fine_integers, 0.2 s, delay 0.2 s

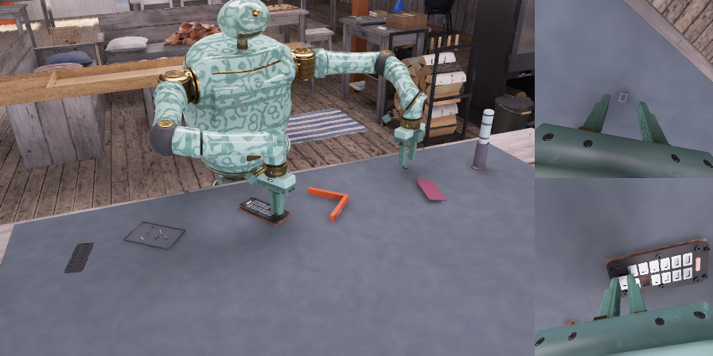R 526 -114 792, 0 1 -100, -94 -34 0, 12. L 494 423 797, 0 0 -100, -19 98 0, 44. Base. Camera 1531 -666 1503, -78 41 -47, 49 87 -5
52627,-11379,79236,-25712,17953,11,1222,49411,42312,79662,2970,-31235,-37,4395,0,0,0

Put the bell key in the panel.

52668,-11457,78921,-25713,17950,2,842,49400,42315,79659,2969,-31255,-54,4395,0,5,0
